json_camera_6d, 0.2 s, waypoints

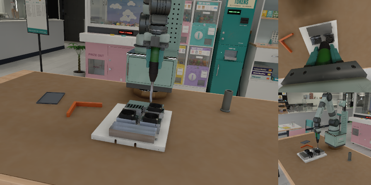R 60 -111 899, -7 94 33, 97 14 -18, 37. Camera 428, 7 -94 -33
{"arm": {"position": [0.060, -0.111, 0.899], "rotation": [0.212, -0.314, 0.926, 0.975, 0.136, -0.177], "gripper": 0.037}}

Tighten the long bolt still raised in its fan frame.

{"arm": {"position": [0.060, -0.112, 0.898], "rotation": [0.211, -0.311, 0.927, 0.975, 0.136, -0.177], "gripper": 0.001}}
